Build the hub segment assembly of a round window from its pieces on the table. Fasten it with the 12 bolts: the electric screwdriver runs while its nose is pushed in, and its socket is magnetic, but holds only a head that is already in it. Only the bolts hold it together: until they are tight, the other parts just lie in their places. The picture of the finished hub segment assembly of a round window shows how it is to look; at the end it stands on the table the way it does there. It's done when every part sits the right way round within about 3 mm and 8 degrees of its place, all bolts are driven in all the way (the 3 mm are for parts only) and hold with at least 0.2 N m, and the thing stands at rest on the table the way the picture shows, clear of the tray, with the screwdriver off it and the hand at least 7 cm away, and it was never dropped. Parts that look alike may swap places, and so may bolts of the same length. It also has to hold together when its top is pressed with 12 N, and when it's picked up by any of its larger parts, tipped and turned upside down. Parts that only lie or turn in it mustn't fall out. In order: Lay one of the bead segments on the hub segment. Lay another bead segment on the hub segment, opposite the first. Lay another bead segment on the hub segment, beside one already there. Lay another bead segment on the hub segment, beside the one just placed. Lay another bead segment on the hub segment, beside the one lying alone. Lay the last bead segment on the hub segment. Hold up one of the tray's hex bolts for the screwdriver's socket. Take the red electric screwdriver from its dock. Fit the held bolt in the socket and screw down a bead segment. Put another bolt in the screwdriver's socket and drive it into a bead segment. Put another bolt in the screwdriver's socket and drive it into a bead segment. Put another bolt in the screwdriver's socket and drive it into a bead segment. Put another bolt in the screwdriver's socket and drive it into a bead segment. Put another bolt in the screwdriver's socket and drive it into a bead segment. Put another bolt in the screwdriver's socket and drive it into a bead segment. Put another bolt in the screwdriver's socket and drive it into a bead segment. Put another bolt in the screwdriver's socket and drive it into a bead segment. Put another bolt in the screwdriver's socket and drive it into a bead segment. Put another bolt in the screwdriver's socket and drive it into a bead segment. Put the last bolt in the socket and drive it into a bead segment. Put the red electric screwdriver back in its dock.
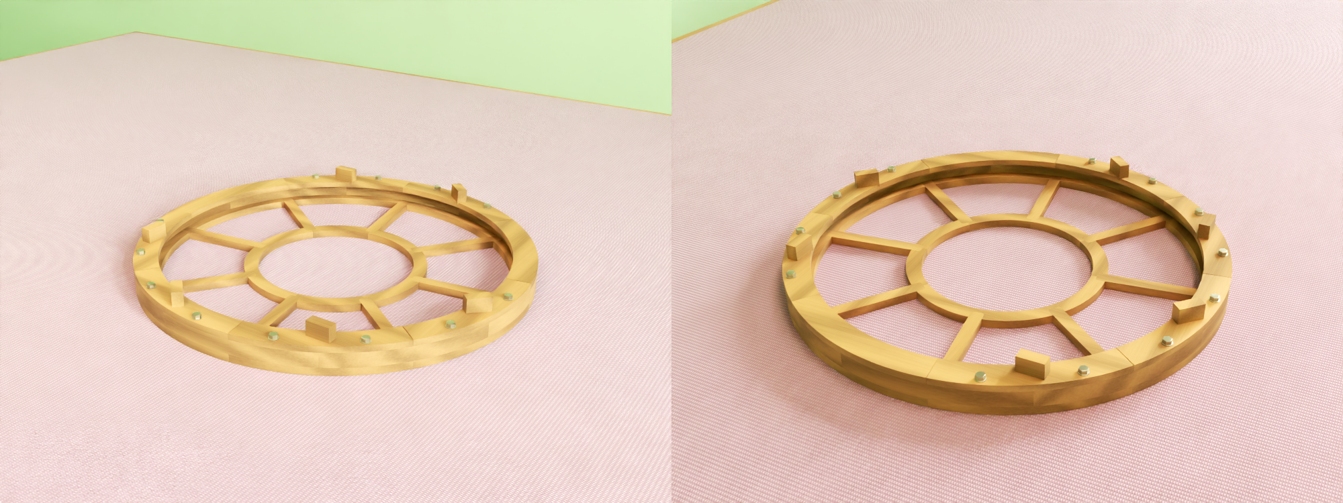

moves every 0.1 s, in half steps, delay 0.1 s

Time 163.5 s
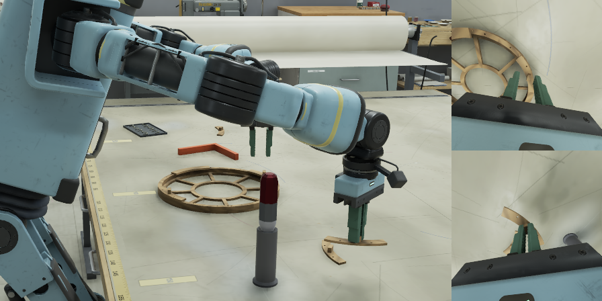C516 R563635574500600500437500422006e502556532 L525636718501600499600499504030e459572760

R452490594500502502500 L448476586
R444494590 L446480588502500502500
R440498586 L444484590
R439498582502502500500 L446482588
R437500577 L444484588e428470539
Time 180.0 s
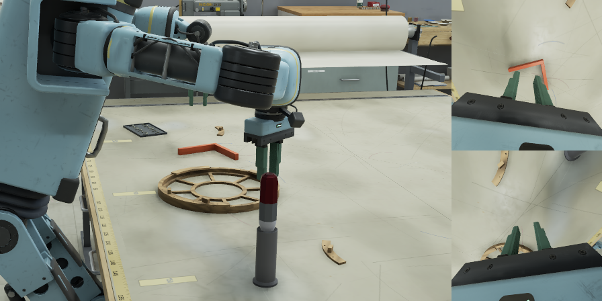C516 R524620616500600500432500426029e508552542 L482620787500600500600500505030e406554787

B500514500
B500519500
B500523500
B500527500
B500530500
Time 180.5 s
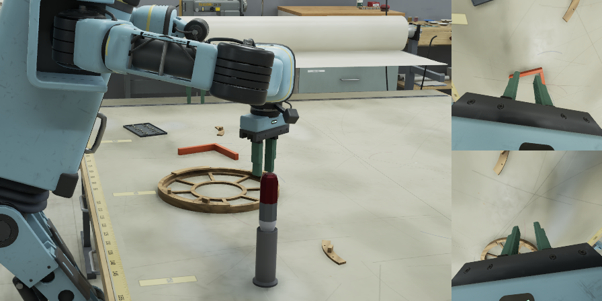C516 R521620625500600500432500426029e506552549 L479620796500600500600500505030e404554794

B500533500
B500535500
B500537499
B500537499
B500537500
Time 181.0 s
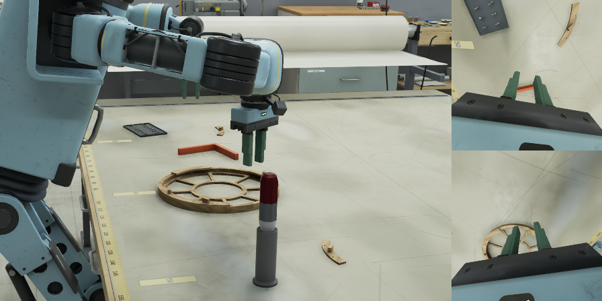C516 R517620643500600500432500426029e502552567 L475620814500600500600500505030e400554812

B500537500
B500536500
B500534500
B501531500
B501528500
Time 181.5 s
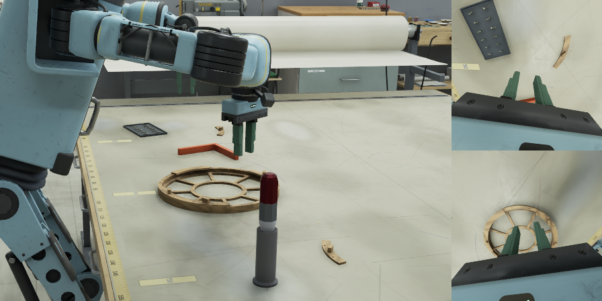C516 R512620662500600500432500426029e497552586 L470620832500600500600500505030e395554831

B500525500
B500521500
B500516500
B500511500
B500506500
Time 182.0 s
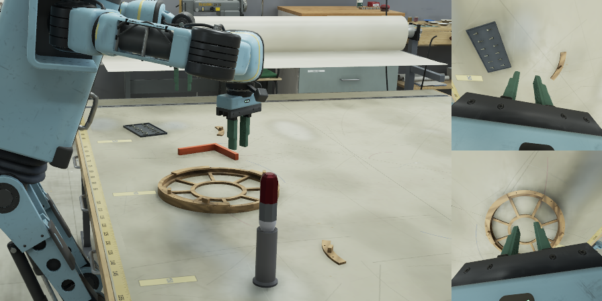C516 R509620673500600500432500426029e494552598 L468620844500600500600500505030e392554843

hold
hold
hold
hold
hold
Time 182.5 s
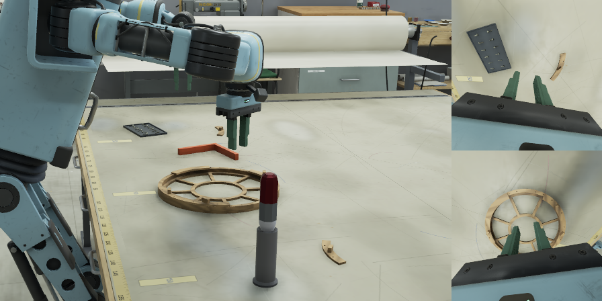C516 R509620674500600500432500426029e494552599 L468620844500600500600500505030e392554844

hold
hold
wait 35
R504502494500502500492 L504502500500502500492
R511504482500506500500 L514506501500504500500
R524508463500514500500 L524512499500508500500
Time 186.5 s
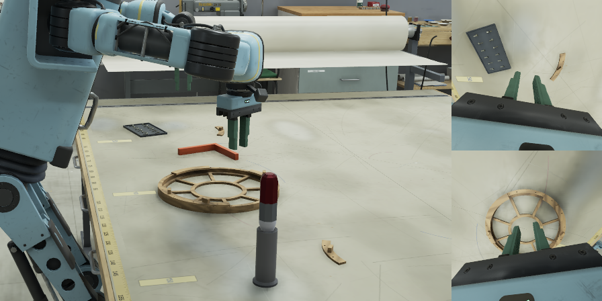C516 R510620673500600500431500427022e493553599 L468620844500600500600500504022e392554844

R536512441500522500500 L534516497500514500500
R545518426500530500500 L542520500500518500500
R551520418500536500500 L550524500500522500500
R554518416500538500500 L558528498500526500500
R556516416500542500500 L562530499502530500500
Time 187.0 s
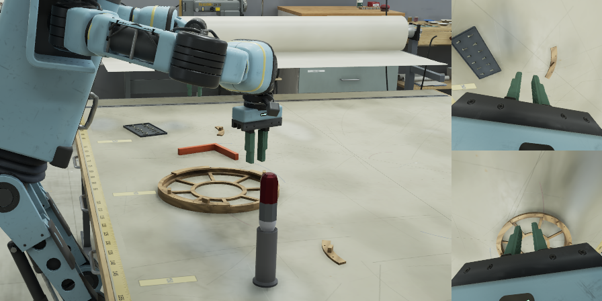C516 R521624655500600500415500447021e487554589 L479625844499600499599501488022e402558843

R554516414500544500500e477496473 L560532501502530500500
R552518414500544500500 L556534500500528500500
R552518414500544498500 L552536500500526498500
R552520414498544500500 L548538500500524498500
R556516412498544500500 L538538502502518500500
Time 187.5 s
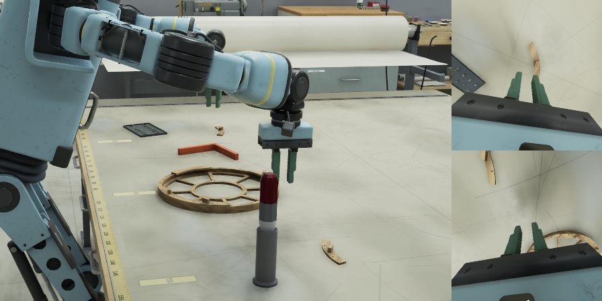C516 R535629632500600500401500485021e481554582 L494635844499600500593501463022e418564837

R556516414500544500500 L524538501502510500500
R554516414500542498500 L512534501
R554518416498538498500 L508528500
R549524422498534500500 L506522500500502500500
R545534430500530500500 L502516500
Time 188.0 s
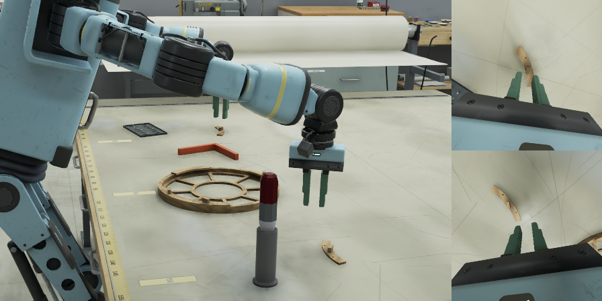C516 R550633609499600500403499523021e481556582 L499643844499600500590501457022e426569832

R536540445500522498500 L502510500
R521544467498512498500e517516523
R511540484
R506528494
R502516498
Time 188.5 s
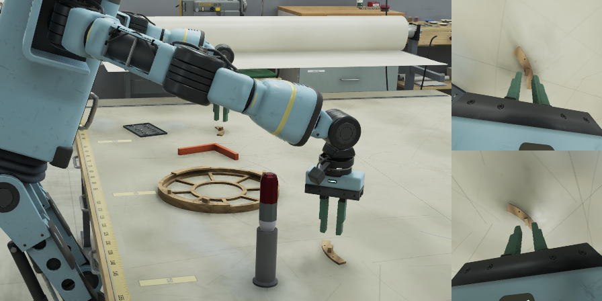C516 R556644599499600500407500537021e485561588 L500645844499600500590501456022e427570832

hold
R500502502
hold
hold
hold
hold
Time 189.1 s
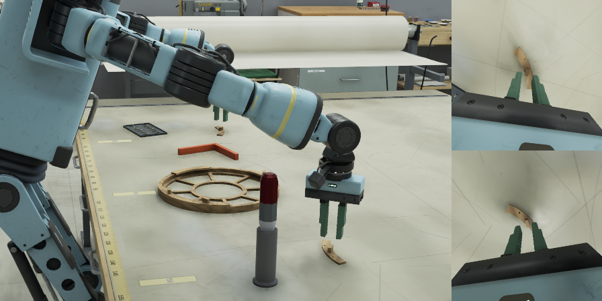C516 R557645599500600500407500536021e485562589 L500645844499600500590501456022e427570832

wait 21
R500508500 L500508500
R500518500 L500518498
R500528500 L500530500
R500534500 L500536500500498500500
R500530500 L502530500
R500520502 L502518500
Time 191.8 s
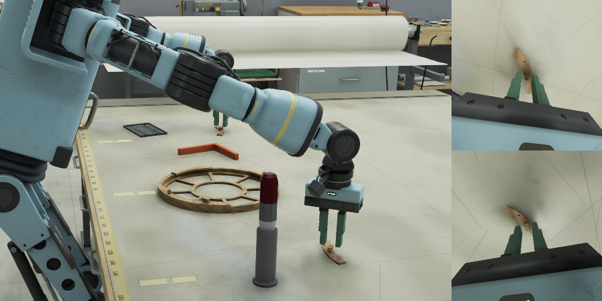C516 R557651599500600500407500536021e486565591 L499651844499600500590501456022e428573830

R500508500 L500508500
hold
hold
R500500500500500500478 L500500500500500500478
hold
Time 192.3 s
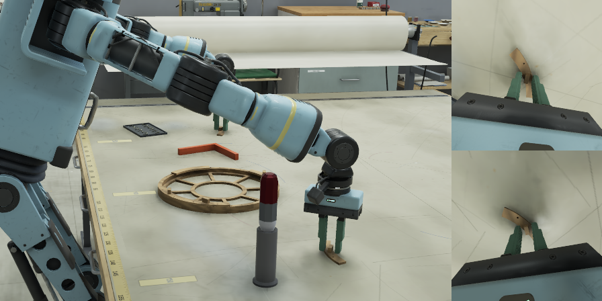C516 R556653599500600500407500536021e486566592 L500653844499600500590501457022e429574829

hold
hold
hold
hold
hold
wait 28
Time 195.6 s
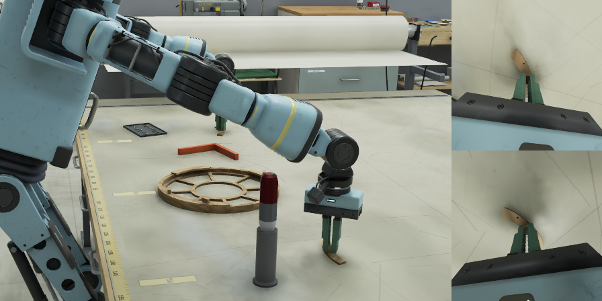C516 R556653599500600500407500536006e486566592 L500653844499600500590501457007e429574829

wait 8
R500494500
R500480500
R496458506500492500500
R489434520502476500500
R478432539500456500500
R463448561500442502500
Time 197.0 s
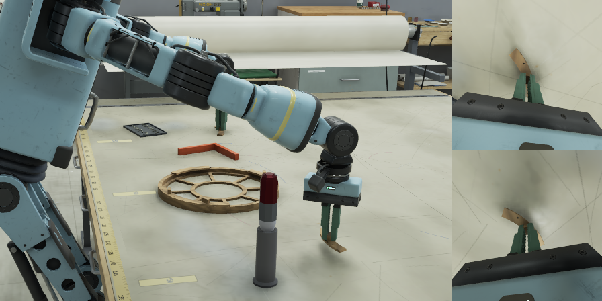C516 R555645601500600500404500529006e485562588 L500653844499600500590501457007e429574829

R453472576500432502500
R451486578500428500500
R453494576500428500500
R455496574502430502500e502492500
R455498570502430502500
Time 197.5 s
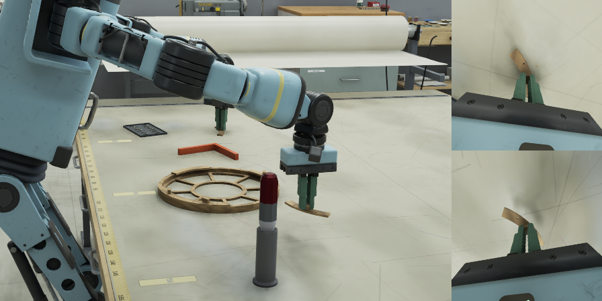C516 R544637620501600499405501468006e481557582 L500653844499600500590501457007e429574829

R457498570500428500500
R457498570500428500500
R453498574500428502500
R451500576500428500500
R451502578500430500500
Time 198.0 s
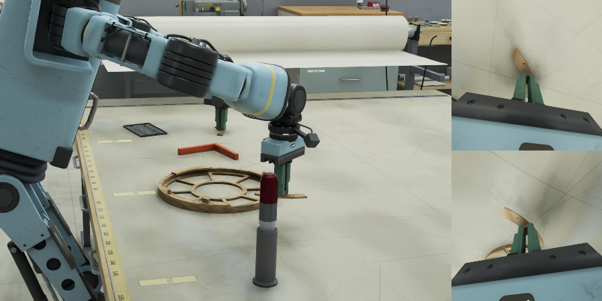C516 R532636639500600500446500416006e483557584 L500653844499600500590501457007e429574829

R453506578500432500500e525502531
R455518576500438500500
R465530563500452500500
R476542539500474502500
R489542518
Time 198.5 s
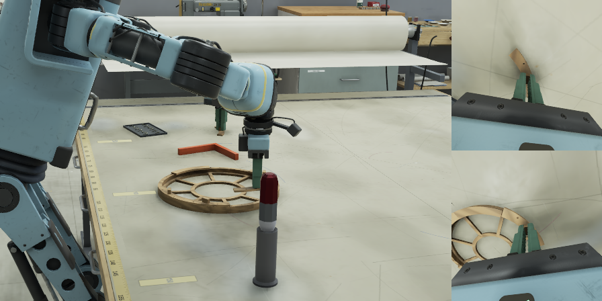C516 R520640659501600500501500400006e489559593 L500653844499600500590501457007e429574829

R496532506
R500516502
hold
hold
hold
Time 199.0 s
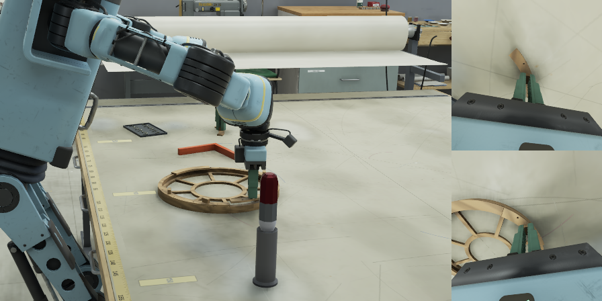C516 R519646661500600500505500400006e490563595 L500653844499600500590501457007e429574829

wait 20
R500502500
R500506498500500498500
R500508498
R500508500500500498500
R500506502
R500504504
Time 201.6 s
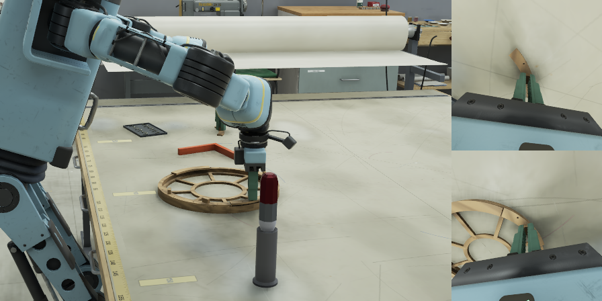C516 R519648661501600500504500400006e490563595 L500653844499600500590501457007e429574829

R498502504
R496502504
R496502504
R498506502
R500506500
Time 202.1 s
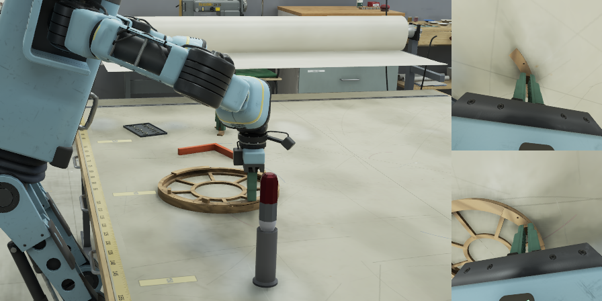C516 R518648662501600500505500400006e490564596 L500653844499600500590501457007e429574829

R500508500
hold
R500508500
hold
hold
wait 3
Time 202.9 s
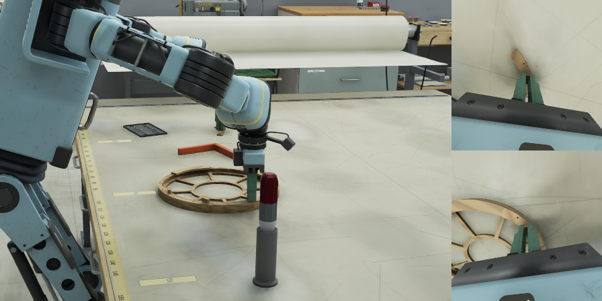C516 R518649662501600500504500400006e490564597 L500653844499600500590501457007e429574829

hold
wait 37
R500506500 L500494500
R500504500 L500482500
R500502500500500500515 L500464494500510500500
R500502500500500500511 L501448480500526500500
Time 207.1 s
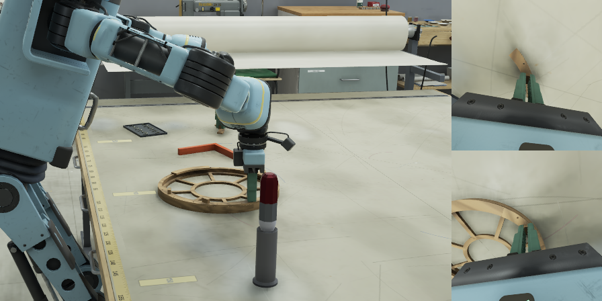C516 R518649662501600500504500400006e490564597 L500651844499600500590501456007e428573830

R500496498 L502444464500546500500
R500482498 L502456450500560500500
R495466488500504500515 L505470440498570500500e500482506
R481452465500512500500 L503482436498572500500
R468452441500522500500 L503488436500572500500
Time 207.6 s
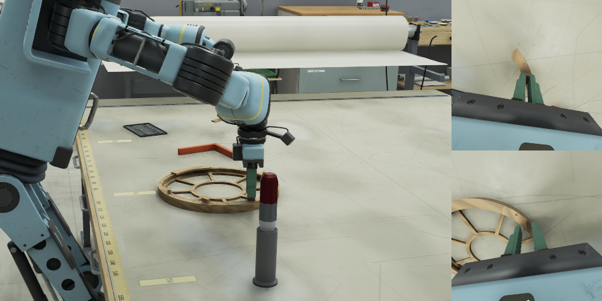C516 R517644660501600500502500400021e489562595 L500639832499600500557500418007e426567833

R459462422502530500500 L501492438500572500500
R456474414502536500500 L503492440500572502500
R454482410500540500500 L502494444500572502500
R454488408500542502500 L502496444500572500500
R454490404500544502500 L502496444498572500500
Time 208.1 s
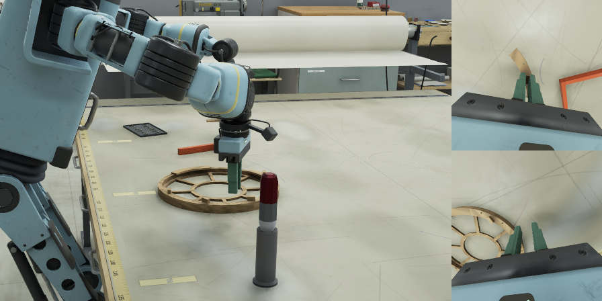C516 R506636638502600500471501404021e474556575 L501637816499600501494501400007e428567832

R454492404500546502500 L502496444500572500500
R454496404500546500500 L502498446500572500500
R454496406500548500500 L502498446500572500500
R454496406500550502500 L502498446498572500500e520494489
R458496406500550502500 L502498448500570500500
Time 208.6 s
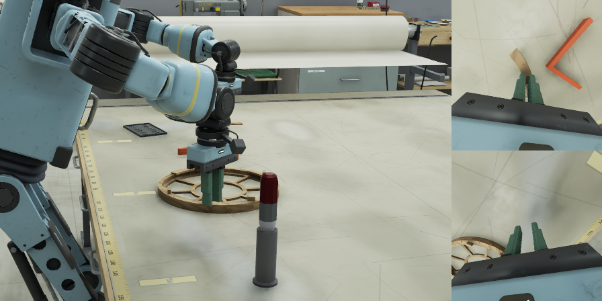C516 R494634613501600500433501426021e448549560 L502636802499600501433500426007e432567830

R460496406500550500500e407478480 L504500448500570500500
R464496406500550500500 L504502450500572500500
R468494405500550500500 L504500450500574500500
R470496399500550502500 L502502450500572500500
R476496397500550502500e436488501 L504498448500572500500
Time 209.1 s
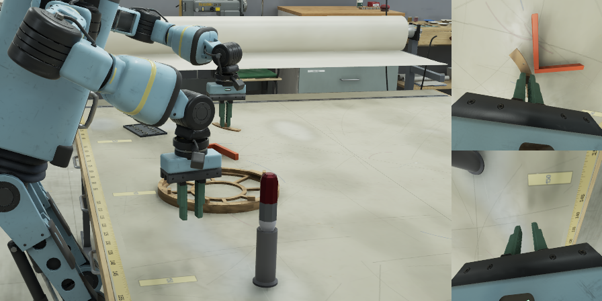C516 R484632587501600500407501464021e424543556 L503636788500600501401500484007e437566826

R482498397500550500500 L504498448500572500500
R488500395500550500500 L502500448500572500500
R498500396500548500500e482500501 L504498448500572500500
R510504398498546500500 L500504446500572500500
R520506399498546500500 L502502446500572500500
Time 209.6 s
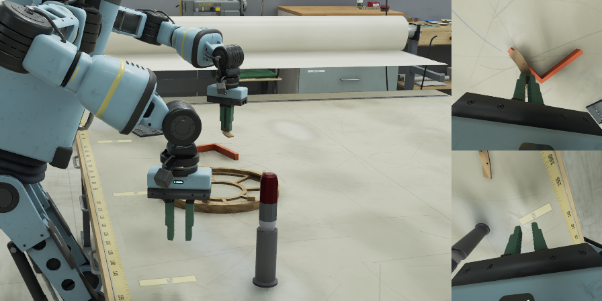C516 R481632559500600501400500509021e412541556 L504636774500600501413499549007e444567821

R528508401500544502500e534516497 L502502448500572500500
R534510403500542500500 L504502448500572500500e527492471
R538514406498540500500 L502502444500572500500
R534518407498536500500 L504498444500572500500
R530528413500532500500 L500504442500572502500
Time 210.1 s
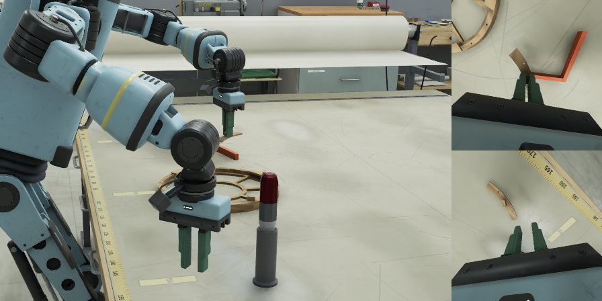C516 R489635533500600500412500547021e422544555 L504636759501600501463499593007e451565814

R523532429500524500500 L503498440500572500500
R516538453498512500500 L503500438500572498500
R511538472 L503502436500572500500
R505528486498500500500 L503502434500572500500
R500518494 L503506436500570500500
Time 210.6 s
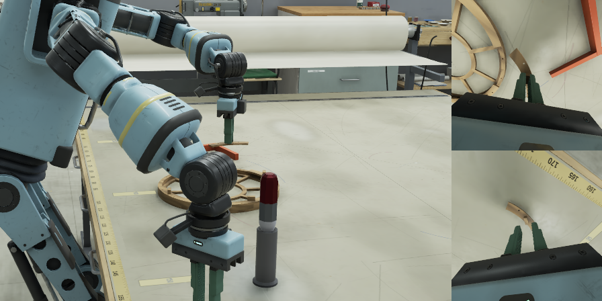C516 R494644519500600501420499560021e440549558 L505636743500600501529499596007e458565804

L503518438500566498500
L502530448500552498500
L502538464500528500500
L501538480
L500528492
